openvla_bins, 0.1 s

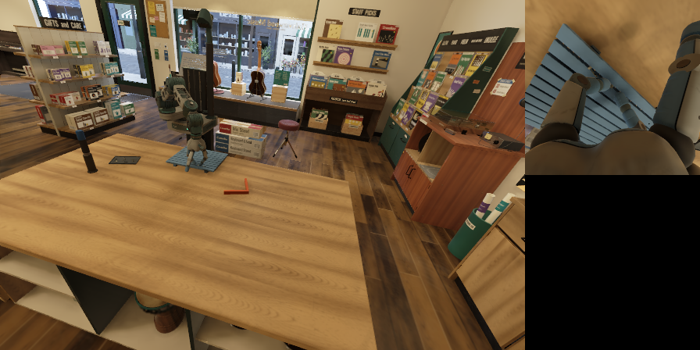R -393 -75 1322, -10 85 51, -97 -20 14, 17, tips 0 -18 157, 122 0 140, 0 18 157, -120 0 141. Base. Camera 695, 10 -85 -51

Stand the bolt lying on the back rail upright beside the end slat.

128 128 128 128 128 128 29 128 128 128 128 128 128 128 128 128 128 128 128 128 128 128
